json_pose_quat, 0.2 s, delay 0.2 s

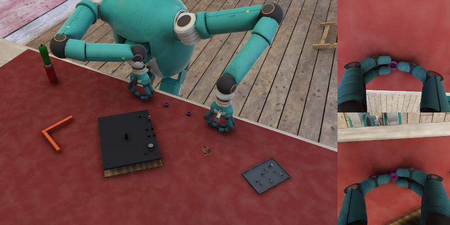R 278 97 4, 0 0 -100, 0 100 0, 11, tips 0 -16 129, 12 13 131, -12 12 131. L 300 477 0, 0 0 -100, 0 -100 0, 11, tips 0 16 129, 12 -13 131, -12 -12 131. Base. Camera 1140 656 918, -64 -31 -70, -44 90 1
{"right": {"position": [0.278, 0.097, 0.004], "rotation": [0.000, 0.000, 1.000, -0.001], "gripper": 0.011, "thumb": [0.000, -0.016, 0.129], "index": [0.012, 0.013, 0.131], "middle": [-0.012, 0.012, 0.131]}, "left": {"position": [0.300, 0.477, 0.000], "rotation": [0.001, 1.000, 0.000, 0.000], "gripper": 0.011, "thumb": [0.000, 0.016, 0.129], "index": [0.012, -0.013, 0.131], "middle": [-0.012, -0.012, 0.131]}, "base": [0.000, 0.000, 0.000]}

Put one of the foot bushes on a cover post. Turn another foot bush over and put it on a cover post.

{"right": {"gripper": 0.007, "thumb": [0.000, -0.014, 0.128], "index": [0.012, 0.011, 0.130], "middle": [-0.012, 0.010, 0.130]}, "left": {"position": [0.300, 0.477, 0.004], "gripper": 0.000, "thumb": [0.000, 0.014, 0.128], "index": [0.012, -0.011, 0.130], "middle": [-0.012, -0.010, 0.130]}}
